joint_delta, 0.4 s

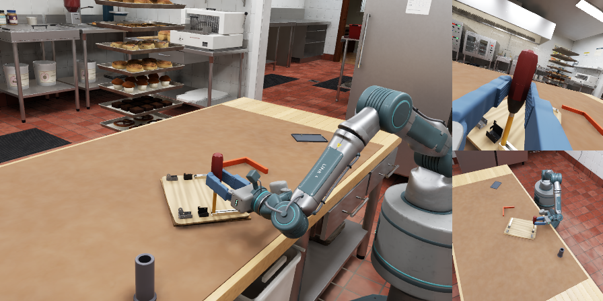R joints -71 57 79 -101 88 -43, 492 571 138, 98 -17 11, -17 -99 0, 30. Torso joints 6. Base. Camera -102 1409 609, 53 -77 -36, -81 -59 7

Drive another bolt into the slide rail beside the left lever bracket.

R500501502500500501470
